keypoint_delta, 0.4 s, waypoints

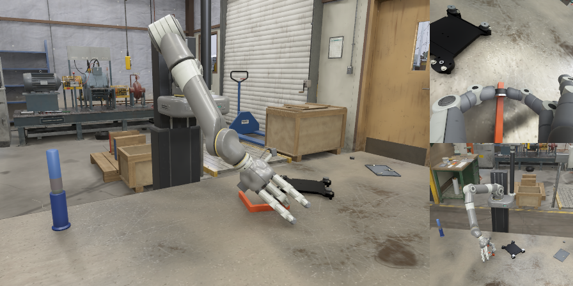R 220 401 927, 71 70 5, 19 -12 -97, 18, tips 0 -23 158, 30 116 164, 0 19 159, -30 116 164. Base. Camera 426, 0 22 98, 100 0 0

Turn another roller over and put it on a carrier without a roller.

R505494501492509483486513512t500502499i500494504m500497499r500495503 B500500500
